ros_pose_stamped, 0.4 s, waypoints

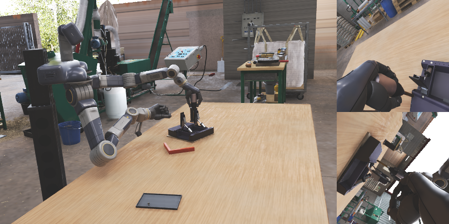R 540 -78 157, 96 -26 -11, 26 97 0, 0, tips 18 41 105, 19 53 107, 7 44 68, -10 42 61, -22 41 54. L 720 99 162, 1 1 -100, -98 17 0, 27, tips 14 -23 125, 24 -66 125, 6 -65 125, -10 -40 62, -21 -40 56. Base. Camera 159 -1711 580, 21 95 -23, 97 -23 -6
right_pose: {position: {x: 0.5402, y: -0.0783, z: 0.1569}, orientation: {x: 0.098, y: 0.738, z: -0.088, w: 0.662}}
right_gripper: {position: 0.0000}
right_thumb: {thumb_x: 0.0179, thumb_y: 0.0413, thumb_z: 0.1053}
right_index: {index_x: 0.0191, index_y: 0.0530, index_z: 0.1070}
right_middle: {middle_x: 0.0066, middle_y: 0.0437, middle_z: 0.0679}
right_ring: {ring_x: -0.0101, ring_y: 0.0418, ring_z: 0.0605}
right_little: {little_x: -0.0217, little_y: 0.0405, little_z: 0.0543}
left_pose: {position: {x: 0.7198, y: 0.0994, z: 0.1616}, orientation: {x: -0.643, y: 0.766, z: 0.001, w: 0.005}}
left_gripper: {position: 0.0270}
left_thumb: {thumb_x: 0.0144, thumb_y: -0.0235, thumb_z: 0.1246}
left_index: {index_x: 0.0242, index_y: -0.0657, index_z: 0.1253}
left_middle: {middle_x: 0.0059, middle_y: -0.0653, middle_z: 0.1253}
left_ring: {ring_x: -0.0098, ring_y: -0.0403, ring_z: 0.0624}
left_little: {little_x: -0.0207, little_y: -0.0398, little_z: 0.0564}
base: {forward: 0.0000, left: 0.0000, turn_left: 0.000}

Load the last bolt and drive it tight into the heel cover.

right_pose: {position: {x: 0.5393, y: -0.0782, z: 0.1576}, orientation: {x: 0.099, y: 0.738, z: -0.087, w: 0.662}}
right_thumb: {thumb_x: 0.0181, thumb_y: 0.0424, thumb_z: 0.1041}
right_index: {index_x: 0.0190, index_y: 0.0521, index_z: 0.1064}
right_middle: {middle_x: 0.0065, middle_y: 0.0437, middle_z: 0.0680}
right_ring: {ring_x: -0.0101, ring_y: 0.0418, ring_z: 0.0602}
right_little: {little_x: -0.0214, little_y: 0.0405, little_z: 0.0543}
left_pose: {position: {x: 0.7195, y: 0.0976, z: 0.1930}, orientation: {x: -0.643, y: 0.766, z: -0.002, w: 0.007}}
left_gripper: {position: 0.0124}
left_thumb: {thumb_x: 0.0163, thumb_y: -0.0458, thumb_z: 0.1187}
left_index: {index_x: 0.0227, index_y: -0.0564, index_z: 0.1226}
left_middle: {middle_x: 0.0059, middle_y: -0.0563, middle_z: 0.1213}
left_ring: {ring_x: -0.0098, ring_y: -0.0408, ring_z: 0.0582}
left_little: {little_x: -0.0206, little_y: -0.0396, little_z: 0.0537}
base: {forward: 0.0001, left: 0.0001, turn_left: 0.000}
